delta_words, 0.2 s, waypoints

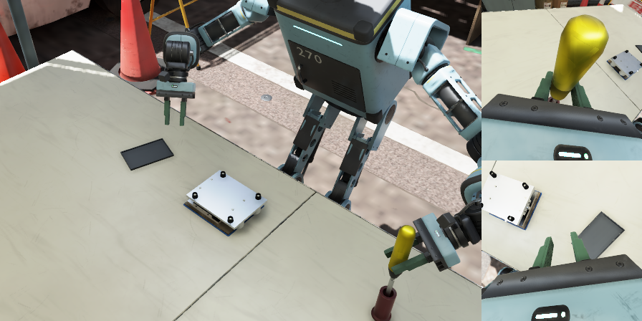R -199 993 1285, -6 82 -57, -99 1 11, 35. L 336 924 707, -85 51 -14, -15 1 99, 35. Base. Camera 1136, 0 67 74, 100 0 0

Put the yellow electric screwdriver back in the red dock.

R right 0 L down 23 near 1 tipaway 0 close 9
